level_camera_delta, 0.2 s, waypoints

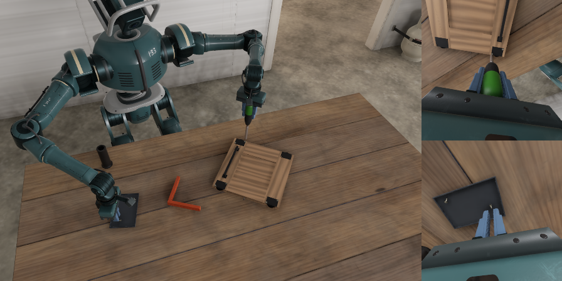R -349 1049 589, 0 100 1, -2 1 -100, 9. L 166 905 995, 0 100 -1, -90 0 44, 32. Base. Camera 1847, 0 73 68, 100 0 0

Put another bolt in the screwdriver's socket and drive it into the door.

R500500500500497500501 L500499500500500500468 B500500500
